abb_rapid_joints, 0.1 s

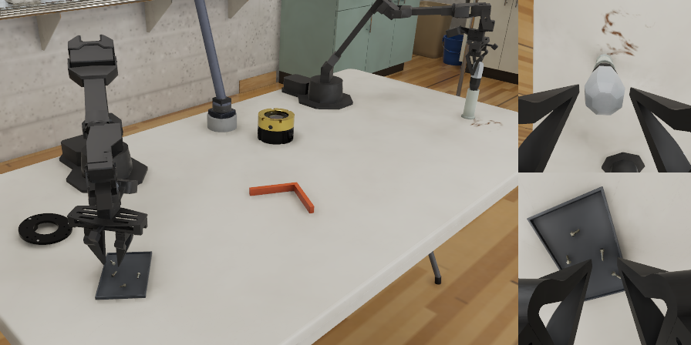R joints -30 27 88 0 66 -155, 459 -695 40, -1 1 -100, -82 -57 0, 30. L joints -29 33 52 0 96 -14, 508 716 173, 0 -1 -100, 25 -97 1, 60. Camera 1310 -1138 703, -63 63 -45, 70 71 2
T_ROB_R: MoveAbsJ [-29.5,26.6,88.2,0.1,65.8,-154.5], vmax, fine, tool0;
T_ROB_R: g_MoveTo 29.9;
T_ROB_L: MoveAbsJ [-28.8,32.8,51.6,0.3,95.6,-14.3], vmax, fine, tool0;
T_ROB_L: g_MoveTo 59.6;

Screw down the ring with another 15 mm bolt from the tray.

T_ROB_R: g_MoveTo 29.7;
T_ROB_L: MoveAbsJ [-28.6,34.8,50.5,0.3,95.2,-14.1], vmax, fine, tool0;
T_ROB_L: g_MoveTo 59.4;
